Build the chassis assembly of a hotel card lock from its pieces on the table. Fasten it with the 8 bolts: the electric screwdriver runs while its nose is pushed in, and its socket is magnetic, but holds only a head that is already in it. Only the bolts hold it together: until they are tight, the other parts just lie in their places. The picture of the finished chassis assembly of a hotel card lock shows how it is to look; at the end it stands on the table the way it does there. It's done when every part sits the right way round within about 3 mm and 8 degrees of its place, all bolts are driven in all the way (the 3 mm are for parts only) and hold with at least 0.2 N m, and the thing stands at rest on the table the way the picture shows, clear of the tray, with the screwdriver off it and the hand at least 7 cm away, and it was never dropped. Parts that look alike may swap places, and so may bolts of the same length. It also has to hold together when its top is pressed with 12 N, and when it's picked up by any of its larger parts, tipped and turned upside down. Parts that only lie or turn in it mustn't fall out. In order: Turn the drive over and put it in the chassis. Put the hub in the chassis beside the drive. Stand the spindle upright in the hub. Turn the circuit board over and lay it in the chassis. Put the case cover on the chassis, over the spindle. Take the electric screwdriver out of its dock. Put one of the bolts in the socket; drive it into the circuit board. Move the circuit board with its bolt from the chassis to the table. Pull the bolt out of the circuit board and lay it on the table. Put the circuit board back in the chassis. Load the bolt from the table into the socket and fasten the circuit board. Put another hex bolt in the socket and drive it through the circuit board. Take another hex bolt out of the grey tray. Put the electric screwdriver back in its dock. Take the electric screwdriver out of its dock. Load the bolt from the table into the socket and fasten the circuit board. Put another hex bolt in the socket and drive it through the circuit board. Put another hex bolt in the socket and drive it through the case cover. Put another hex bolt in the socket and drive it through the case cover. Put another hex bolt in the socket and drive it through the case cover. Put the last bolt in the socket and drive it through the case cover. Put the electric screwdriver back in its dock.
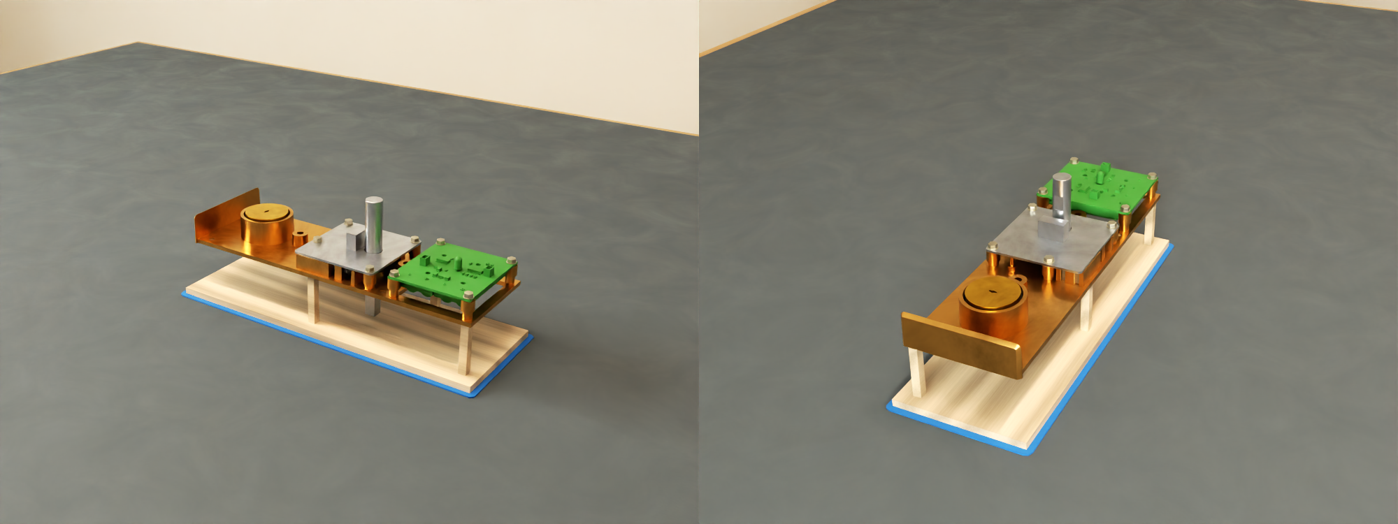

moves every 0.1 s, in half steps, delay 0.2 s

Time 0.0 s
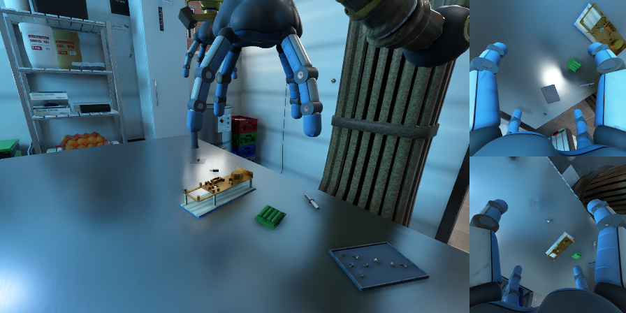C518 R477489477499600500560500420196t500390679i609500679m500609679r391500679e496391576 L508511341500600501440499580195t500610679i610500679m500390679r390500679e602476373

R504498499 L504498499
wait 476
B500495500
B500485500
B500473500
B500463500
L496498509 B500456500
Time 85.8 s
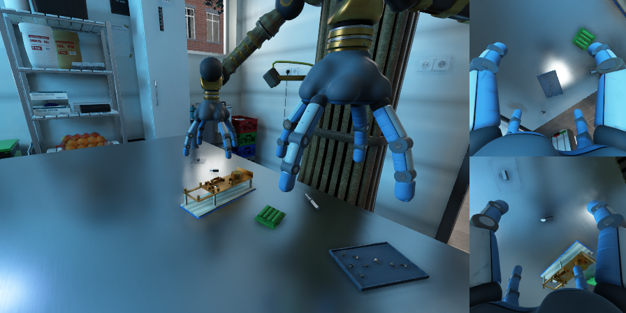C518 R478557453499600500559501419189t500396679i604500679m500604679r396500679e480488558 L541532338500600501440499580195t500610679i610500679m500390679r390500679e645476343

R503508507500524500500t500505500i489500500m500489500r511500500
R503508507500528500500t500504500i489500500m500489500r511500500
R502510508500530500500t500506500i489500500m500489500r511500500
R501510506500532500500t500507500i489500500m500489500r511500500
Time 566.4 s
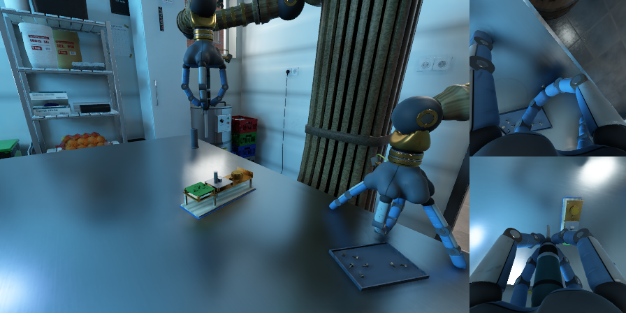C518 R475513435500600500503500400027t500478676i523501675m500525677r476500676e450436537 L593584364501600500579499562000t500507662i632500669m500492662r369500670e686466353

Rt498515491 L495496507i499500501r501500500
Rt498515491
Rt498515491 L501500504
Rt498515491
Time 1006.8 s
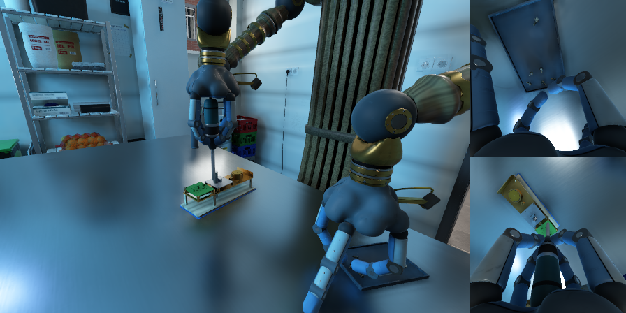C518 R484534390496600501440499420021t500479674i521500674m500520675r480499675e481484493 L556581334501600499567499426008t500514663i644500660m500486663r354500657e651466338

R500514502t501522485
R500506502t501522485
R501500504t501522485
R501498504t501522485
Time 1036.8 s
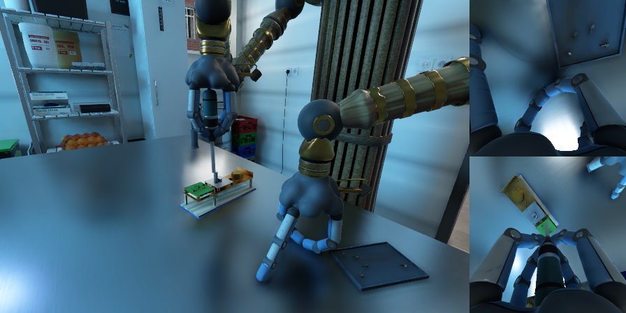C518 R484528390496600501440499420021t500480675i521500674m500521675r480499675e496494488 L540585352500600499567499426000t500508662i641500661m500492661r361500663e636474341

Rt502520487 L503492506i492500505r506500504
Rt502520487 L505492507i492500505r506500504
Rt502520487 L506494509i492500505r507500504
Rt502520487 L505496507i492500505
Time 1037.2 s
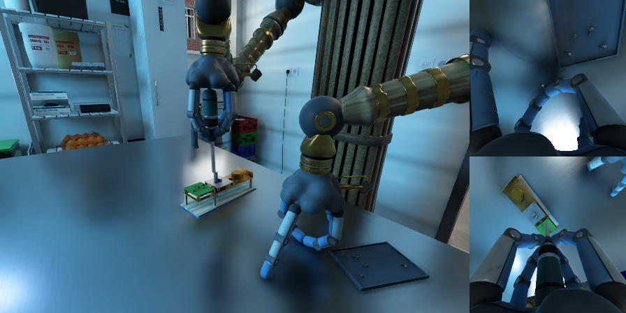C518 R484528390496600501440499420021t500480675i521500674m500521675r480499675e496494488 L541584353500600499567499426000t500507662i631500669m500492662r368500669e637474341

Rt502520487 L505496505i491500505r505500503
Rt502520487 Li491500504r506500503
Rt502520487 Li492500504r506500503
Rt502520487 L500500502r504500502
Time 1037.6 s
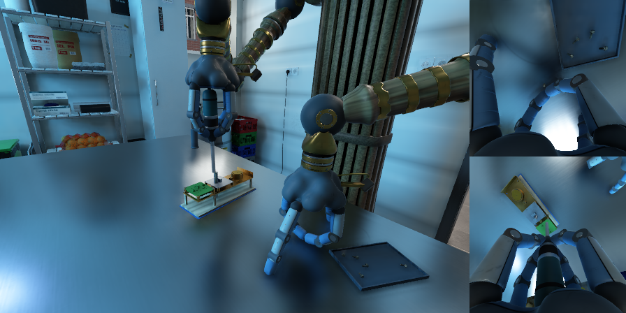C518 R484528390496600501440499420021t500480675i521500674m500521675r480499675e496494488 L542583354500600499567499426000t500507662i624500673m500492662r374500672e638473341

Rt502520487 Lt500498499i498500502m500504498r501500500
Rt502520487 Lt500502500i509500495m500499500r494500497
Rt502520487 Lt500506501i514500492m500495501r483500488
Rt502520487 Lt500507501i520500486m500494501r486500490
Rt502520487 Li516500488m500495501r486500490
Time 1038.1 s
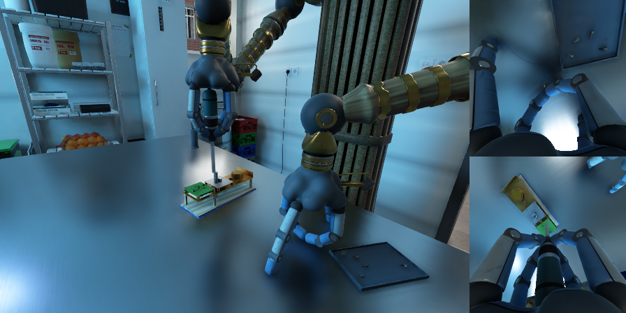C518 R484528390496600501440499420021t500480675i521500674m500521675r480499675e496494488 L542583354501600499567499426000t500510662i629500670m500490662r369500669e638474341

Rt502520487 Lt500502500i511500491r491500493
Rt502520487
Rt502520487
Rt502520487 L500496500
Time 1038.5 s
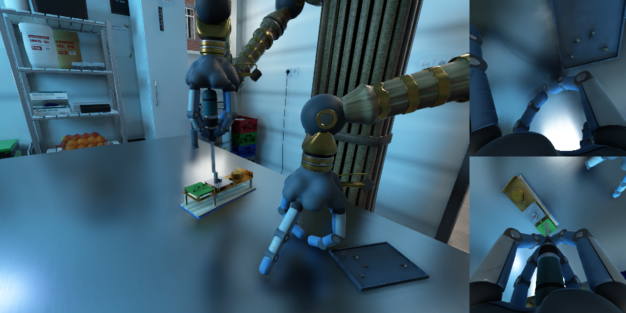C518 R484528390496600501440499420021t500480675i521500674m500521675r480499675e496494488 L542583354501600499567499426009t500515663i646500658m500486663r354500657e638474341

Rt502520487 L498494498
Rt502520487 L495492497
Rt502520487 L493492497
Rt502520487 L496492499
Rt502520487
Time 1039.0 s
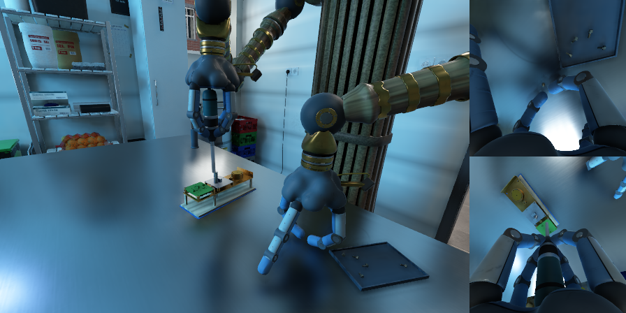C518 R484528390496600501440499420021t500480675i521500674m500521675r480499675e496494488 L541582353501600499567499426009t500515663i646500658m500486663r354500658e637473341

Rt502520487
Rt502520487
Rt502520487
Rt502520487
Rt502520487
Rt502520487
Rt502520487
Rt502520487
Rt502520487
Rt502520487
Rt502520487
Rt502520487
Rt502520487
Rt502520487
Rt502520487
Rt502520487
Rt502520487
Rt502520487
Rt502520487
Rt502520487
Rt502520487
Rt502520487
Rt502520487
Rt502520487
Rt502520487
Rt502520487
Rt502520487
Rt502520487
Rt502520487 L503498504t500502500m500498500
Rt502520487 L505498507
Rt502520487 L511498512m500498500
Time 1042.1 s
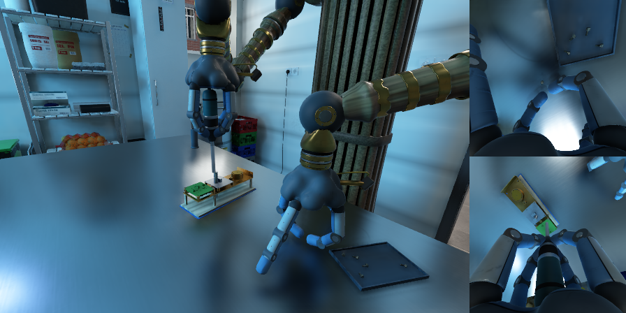C518 R484528390496600501440499420021t500480675i521500674m500521675r480499675e496494488 L541582353501600499567499426010t500515663i646500658m500486663r354500658e637473341

Rt502520487 L515500515e506498499
Rt502520487 L515504515
Rt502520487 L510508510
Rt502520487m502467475 L505510505
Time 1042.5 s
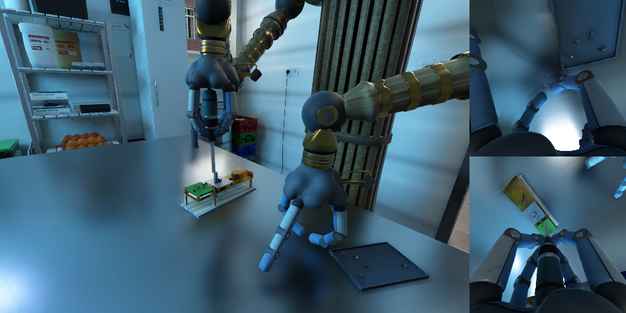C518 R484528390496600501440499420021t500480675i521500674m500521675r480499675e496494488 L543582355500600499567499426013t500516663i646500658m500483663r354500658e639473341

Rt502520487 L500510502
Rt502520487 L500506502
Rt502520487
Rt502520487 L500498502
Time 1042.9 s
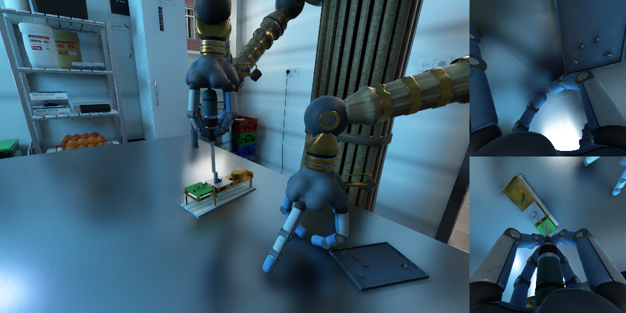C518 R484528390496600501440499420021t500480675i521500674m500521675r480499675e496494488 L544585356501600499567499426014t500516663i646500658m500483663r354500658e639474341

Rt502520487
Rt502520487
Rt502520487
Rt502520487i471499480
Rt502520487
Rt502520487
Rt502520487
Rt502520487
Rt502520487
Rt502520487
Rt502520487
Rt502520487
Rt502520487
Rt502520487
Rt502520487
Rt502520487
Rt502520487
Rt502520487
Rt502520487 Lt500499500m500501500
Rt502520487 Lt500495500m500505500
Rt502520487
Rt502520487 Lt500495500m500505500
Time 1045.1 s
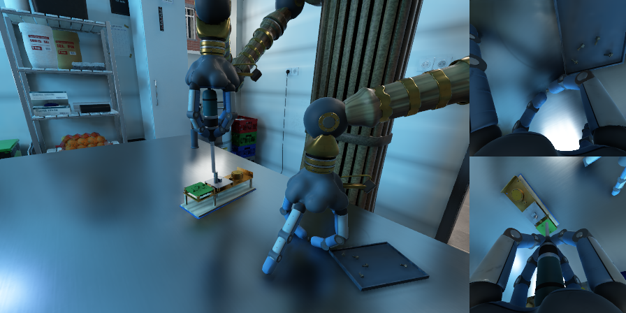C518 R484528390496600501440499420021t500480675i521500674m500521675r480499675e496494488 L544585356501600499567499426011t500515663i646500658m500485663r354500658e639474341

Rt502520487 Lt500495500m500506500
Rt502520487i471500480 Lt500495500m500505500
Rt502520487 Lt500500499m500501498
Rt502520487 Lt500500498i496500503m500502497r503500502
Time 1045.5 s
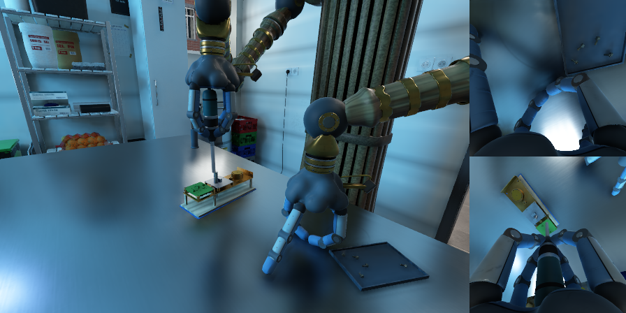C518 R484528390496600501440499420021t500480675i521500674m500521675r480499675e496494488 L544585356500600499567499426000t500509664i646500658m500490664r354500658e639474341

Rt502520487 Li494500505r504500504
Rt501520487 Lt500497499i493500506m500504499r504500504
Rt501520487 Li494500505r507500505
Rt501520487 Li494500504r503500503
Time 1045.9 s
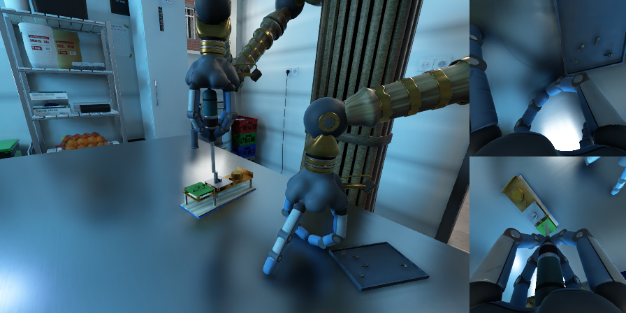C518 R484528390496600501440499420021t500480675i521500674m500521675r480499675e496494488 L544585356501600499567499426000t500510662i641500662m500490663r357500660e639474341

Rt501520487 Lm500504498
Rt501520487
Rt501520487 Li499500501
Rt501520487i471499480
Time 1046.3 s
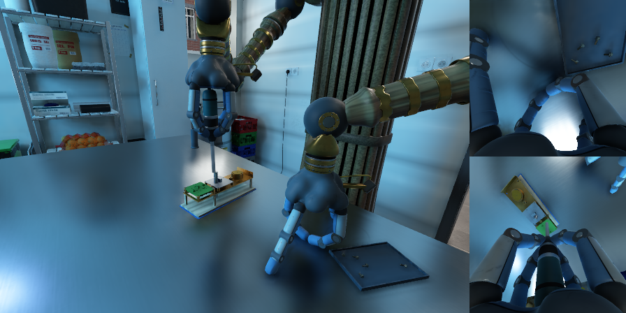C518 R484528390496600501440499420021t500480675i521500674m500521675r480499675e496494488 L544585356500600499567499426000t500509663i635500666m500491664r363500665e639474341

Rt501520487
Rt501520487 Lm500503497
Rt501520487
Rt501520487
Rt501520487
Rt501520487
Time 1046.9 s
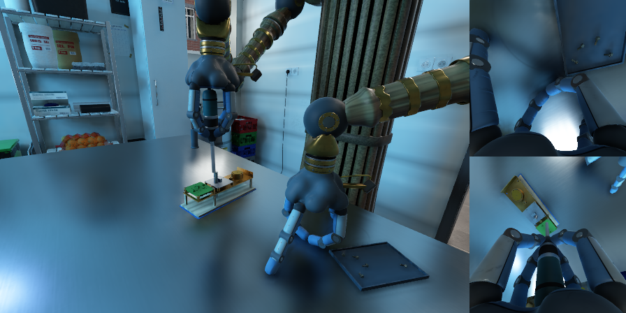C518 R484528390496600501440499420021t500480675i521500674m500521675r480499675e496494488 L544585356501600499567499426000t500509663i635500666m500490663r362500665e639474341

Rt501520487
Rt501520487
R503496504498502498500t501520487 L500492502
R505496503495504495500t501520487 L500484502
R509498502490508492500t501520487 L500472502
R513500502485512487500t501520487 L500460502502498500500
R515500503480516481500t501520487 L500454500505494503500
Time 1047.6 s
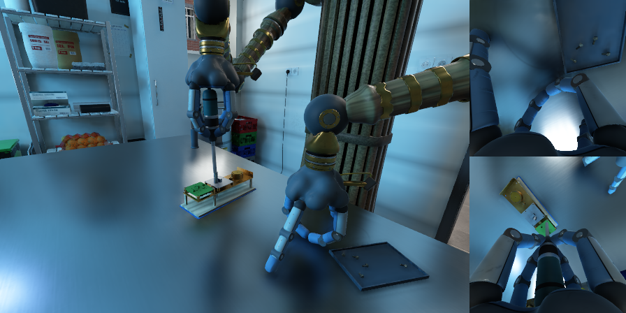C518 R485528390500600497437498422021t500480675i521500674m500521675r480499675e497496489 L544582356500600499567499426000t500509663i635500666m500490663r362500665e640473341

R517500503478520480500t501520487 L500454500509492506500m500503498
R521502502479520478500t501520487r528501482 L502460500514486508500
R521504502479520476500t501520487 L500466500518480511500
R518504500479520476500t501520487 L500474498523478512500
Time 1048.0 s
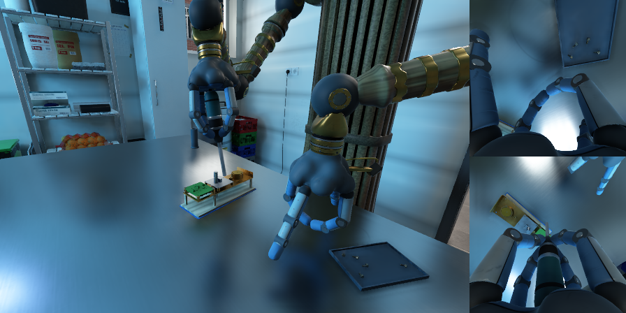C518 R490529389514597481427497432021t500480675i521500674m500521675r480499675e503503496 L544572355496600506572507431000t500509663i635500666m500490663r362500665e646470340

R518504500479518476500t501520487 L498476498523476512500
R519502502481518473500t501520487 L500476498525476511500
R519504502480518471500t501520487 L500476498525476511500
R518504500482518471500t501520487 L498476498526476509500e524514518
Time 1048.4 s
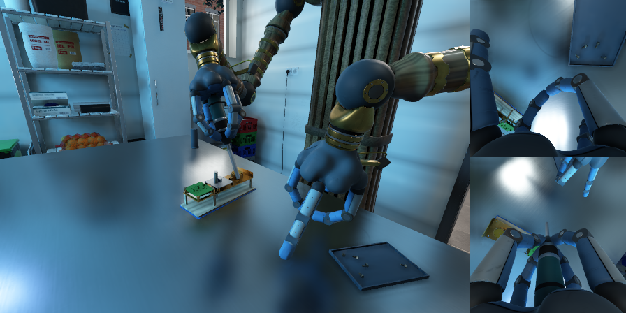C518 R494530388528589464417503444021t500480675i521500674m500521675r480499675e512510503 L543567355485597521582524448000t500509663i635500666m500490663r362500665e655474344

R519504502482516473500t501520487 L497476496526478509500
R519504502484516471500t501520487 L499478496528478509500
R521506502484516469500t501520487 L498478498528478507500
R520504500484514469500t501520487 L500476498527480505500
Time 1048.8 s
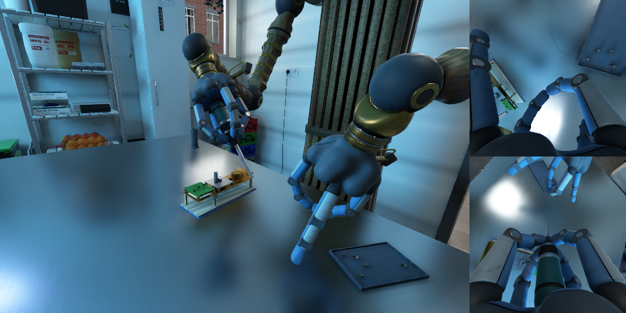C518 R499531387540576448413515454021t500480675i521500674m500521675r480499675e520515508 L542561354474589537587538469000t500509663i635500666m500490663r362500665e661477348

R518504500486512468500t501520487 L500478500529480504500t500497498
R518506500486512468500t501520487 L500478498529480504500
R521506502486512468500t501520487 L498478498531480504500
R520506500486510468500t501520486 L498476498531482504500
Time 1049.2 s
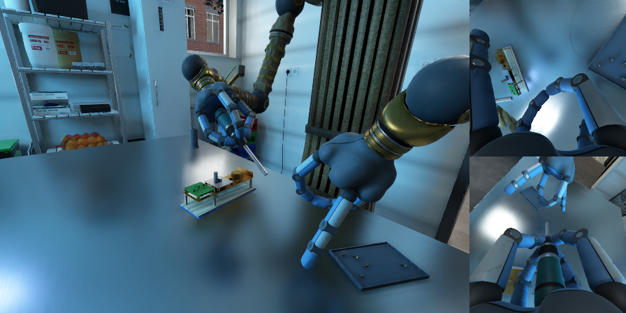C518 R503533386551558436414532460021t500480675i521500673m500521675r480499675e528519513 L541556354464579550589545493000t500509663i635500666m500490663r362500665e664482353

R520504500487510466500t501520486 L498478500531484502500e494516509
R520506500487508466500t501520486 L500478498531484502500
R520506498487506466500t501520487 L498478498533484502500t500498498
R522506498487506466500t501520487 L498478500535486499500
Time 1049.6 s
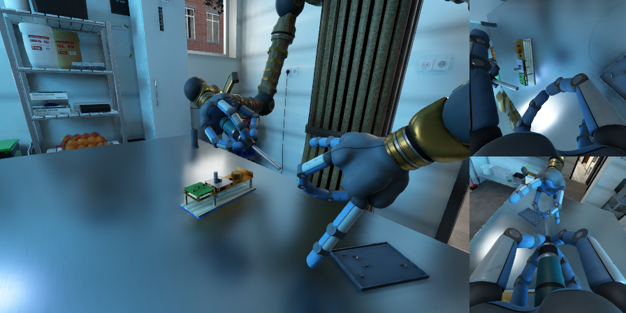C518 R508534385558536427422550462021t500480674i521500673m500521675r480499675e535522516 L541551353455564562588546516000t500509663i635500666m500490663r362500665e664486356

R520506500487506466500t501520487 L498478500535486499500
R519506502490504469500t501520487 L498478500533488500500
R516504501493502473500t501520487 L498478500532490498500
R512502500494502479500t501520487 L498478498534490497500e478508500
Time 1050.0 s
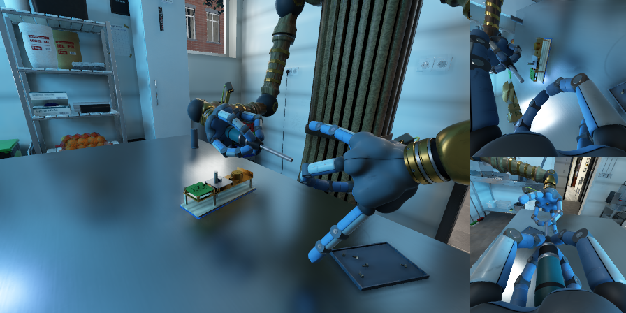C518 R513535384562514423435565460021t500480674i521500673m500521675r480499675e539523518 L540546353449547572585538536000t500509663i635500666m500490663r362500665e661490359

R508502500495502487500t501520487r528500481 L496480501534490497500
R505500503497500494500t501520487 L498478498534492497500
Rt501520486 L498478498536494497500
R500496502t501520486 L498480500536494497500
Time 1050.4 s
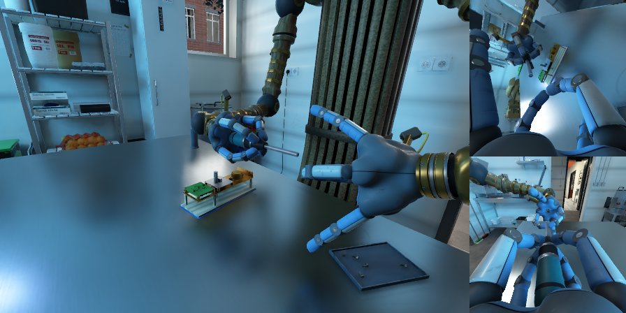C518 R515536384562504422443570458021t500480674i521500673m500521675r480499675e540523518 L539541352444529578583524550000t500509663i635500666m500490663r362500665e658492360

Rt501520487 L498478502534496497500
Rt501520487 L498480502532498498500e475504497
Rt501520487 L496482503528498499500
Rt501520487 L498486502520498498500
